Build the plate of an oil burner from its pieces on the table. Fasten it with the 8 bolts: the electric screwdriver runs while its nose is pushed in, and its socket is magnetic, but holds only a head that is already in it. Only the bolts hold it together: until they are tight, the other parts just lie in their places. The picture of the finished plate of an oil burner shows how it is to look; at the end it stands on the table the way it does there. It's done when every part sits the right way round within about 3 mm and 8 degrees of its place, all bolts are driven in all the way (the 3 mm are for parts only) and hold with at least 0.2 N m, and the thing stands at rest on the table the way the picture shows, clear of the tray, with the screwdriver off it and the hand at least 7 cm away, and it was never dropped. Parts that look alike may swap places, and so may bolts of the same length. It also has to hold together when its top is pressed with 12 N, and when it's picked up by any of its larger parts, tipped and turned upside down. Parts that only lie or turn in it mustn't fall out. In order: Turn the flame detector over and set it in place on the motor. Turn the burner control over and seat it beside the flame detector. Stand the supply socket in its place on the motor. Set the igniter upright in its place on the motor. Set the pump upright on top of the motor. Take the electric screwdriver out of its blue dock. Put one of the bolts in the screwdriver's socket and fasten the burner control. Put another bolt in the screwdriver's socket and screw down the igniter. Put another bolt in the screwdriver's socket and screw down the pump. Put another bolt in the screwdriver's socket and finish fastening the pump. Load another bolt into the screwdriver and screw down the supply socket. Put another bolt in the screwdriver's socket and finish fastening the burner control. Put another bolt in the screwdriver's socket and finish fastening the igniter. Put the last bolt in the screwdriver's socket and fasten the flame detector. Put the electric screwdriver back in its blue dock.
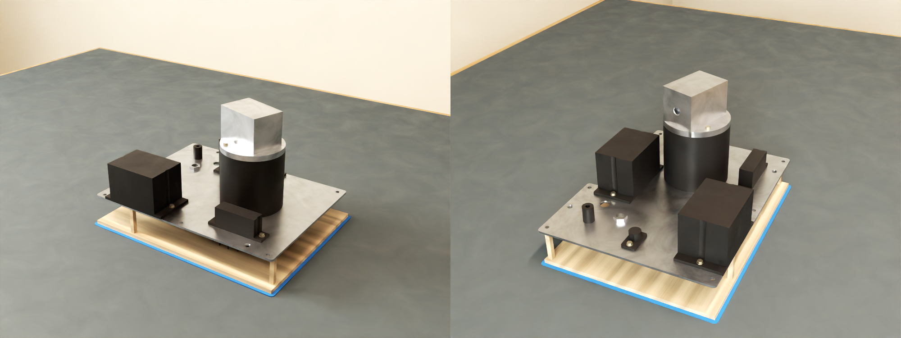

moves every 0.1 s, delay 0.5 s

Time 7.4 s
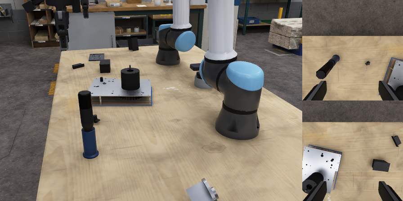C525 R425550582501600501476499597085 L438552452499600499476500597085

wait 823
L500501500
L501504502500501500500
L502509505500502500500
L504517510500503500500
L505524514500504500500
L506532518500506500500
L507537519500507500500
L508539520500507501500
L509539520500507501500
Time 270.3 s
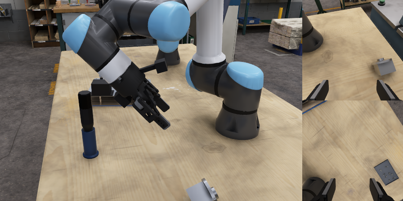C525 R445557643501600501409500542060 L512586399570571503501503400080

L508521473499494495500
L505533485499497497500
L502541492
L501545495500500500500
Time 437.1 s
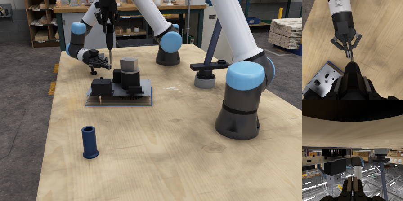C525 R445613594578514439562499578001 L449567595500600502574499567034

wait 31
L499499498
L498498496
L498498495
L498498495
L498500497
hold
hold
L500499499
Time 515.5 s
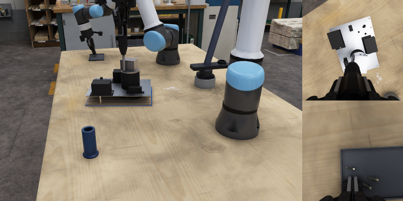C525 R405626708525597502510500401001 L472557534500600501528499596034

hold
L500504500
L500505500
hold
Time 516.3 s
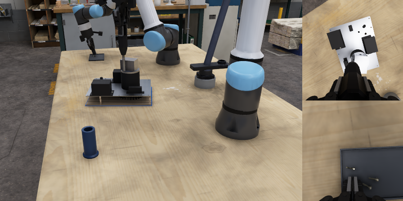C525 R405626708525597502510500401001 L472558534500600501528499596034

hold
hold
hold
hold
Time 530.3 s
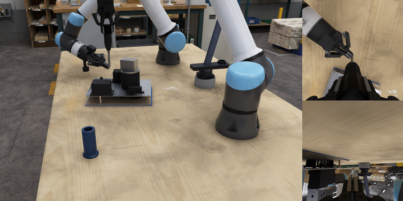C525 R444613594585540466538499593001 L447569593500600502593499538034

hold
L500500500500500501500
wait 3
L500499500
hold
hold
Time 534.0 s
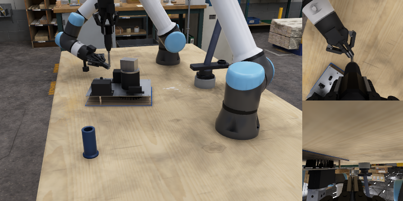C525 R444613594585540466538499593001 L447569593500600502576499565034

L500499500500483500500
L500499500500483500500
L500499500500483500500
L500499500500483500500
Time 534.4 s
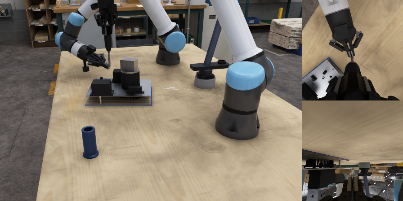C525 R444613594585540466538499593001 L447569593499600502556499583034

L500499500500483500500
L500499500500483500500
L500499500500483500500
L500499500500483500500
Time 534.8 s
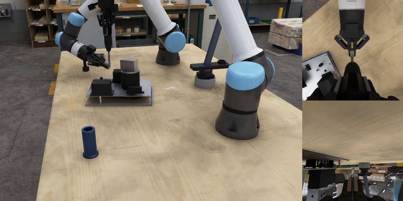C525 R444613594585540466538499593001 L447569593499600502532499595034

L500499500500483500500
L500499500500495501500
L500499500500509501500
L500499500500517500500
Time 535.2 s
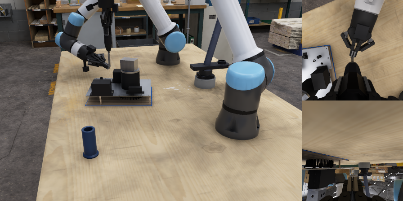C525 R444613594585540466538499593001 L447569593499600502509498600034

L500500500500519500500
L500500500500518500500
L500499500500518500500
L500499500500512500500
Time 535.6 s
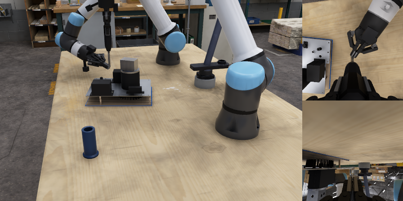C525 R444613594585540466538499593001 L447569593498600502493498600034

L500499500500505500500
hold
hold
hold
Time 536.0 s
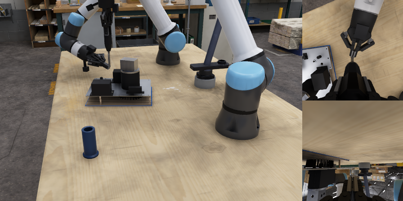C525 R444613594585540466538499593001 L447569593499600502520498598034

hold
hold
hold
hold
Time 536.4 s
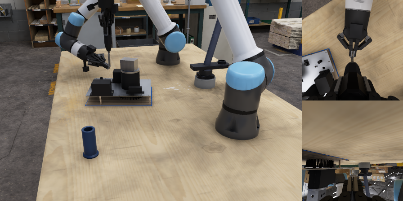C525 R444613594585540466538499593001 L447569593499600502528499596034

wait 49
R500500500500500500514
R500500500500500500503
hold
hold
hold
hold
R498499501 L499496500
R494497504 L499491499
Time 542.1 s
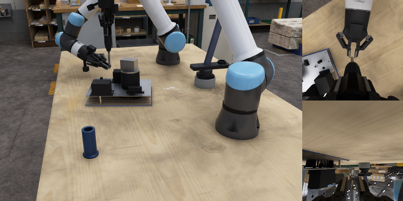C525 R444613594585540466538499593008 L447569593499600502528499596034

R490496511502501502500 L501484498
R487496521505502505500 L503476497
R485497531508503507500 L505469494
R486498540511504509500 L507464488
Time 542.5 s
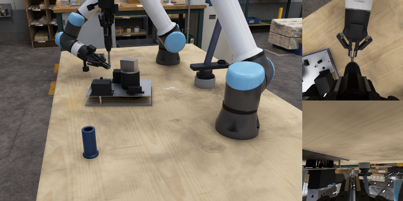C525 R443613595585540466538499593008 L447569593499600502528499596034

R488500545513505511500 L508461485
R489502548514506512500 L510460483
R489503548515506512500 L513463481
R488503550516507513500 L518468476
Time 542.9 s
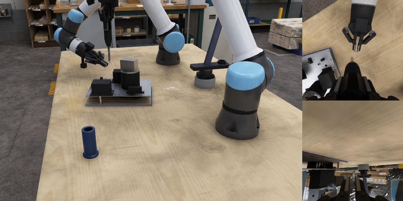C525 R439611601582545466540496592008 L448561592499600502528498596034

R487503549516509513500 L522478472
R487501548516510512500 L524488469
R488500548516510512500 L526494466
R489501550517511513500 L527496462
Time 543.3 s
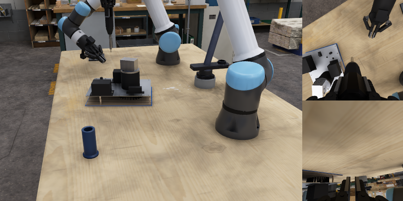C525 R434612621571564470549486586008 L452545585499600502528498596034

R490502550517512512500 L526498462
R489501550517513512500 L526499463
R489501550517513512500 L526498462
R488502550518514513500 L526498461
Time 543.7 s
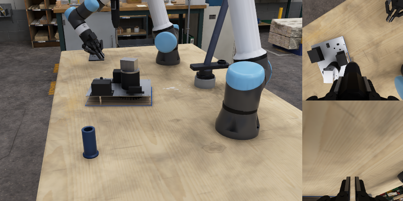C525 R427613645552583479566477572008 L464537570498600502528498596034

R488503549518515513500 L525500461
R488502549518516513500 L526504462
R487500548517517513500 L525510467
R486498547517517513500 L521518472
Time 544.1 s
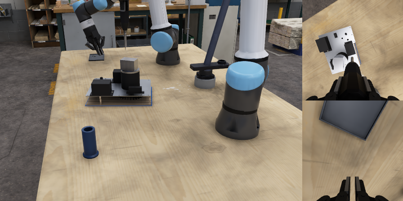C525 R423613664536593490580475554008 L474537555498600502528498596034

R486500546516517512500 L517527477499500500500
R488503542515516511500 L514536481
R492508533512513509500 L511539485
R494512522509509507500 L509536488
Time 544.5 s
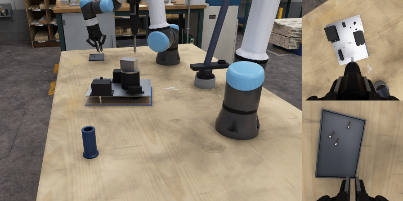C525 R418614686517598508594481527008 L485539539498600502528498596034

R496514512506505505500 L506530492
R499512505 L502523495
R500508501 L500517497
L499509499
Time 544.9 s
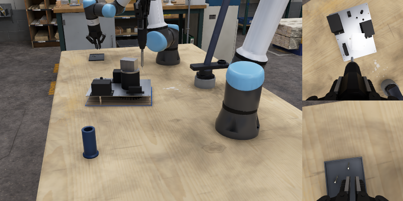C525 R412615705506596526600494500008 L492553529498600502528499596034

L500504500
hold
hold
hold
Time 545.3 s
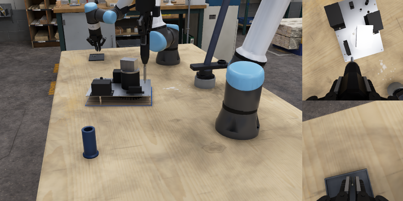C525 R411620710502595532600500493008 L494566525498600502528499596034

hold
hold
hold
hold
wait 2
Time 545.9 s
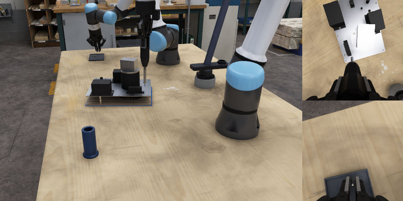C525 R411620710502595533600500493008 L494567525498600502528499596034

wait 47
R500501500 L499500499
R500504501 L499502497
R500508502 L498505496
R500511502 L497508495
R500511501 L497509494
R500508500 L497506496
R500504500 L498504499
R500502500
hold
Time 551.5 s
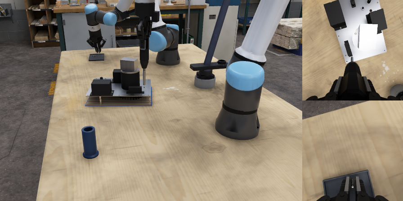C525 R411623710502595532600500493008 L493569524498600502528499596034

hold
hold
hold
hold
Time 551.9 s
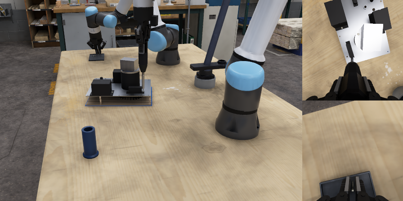C525 R411625710502595533600500493008 L492573523498600501528499596034

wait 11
R500502500500500500495
L500501500
L500502500
hold
L500501500
hold
hold
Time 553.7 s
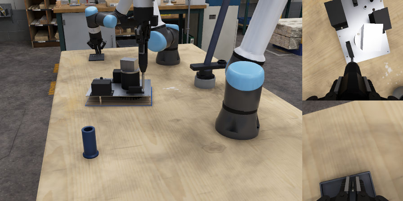C525 R411625710502595533600500493002 L492573523498600501528499596034

hold
hold
hold
hold
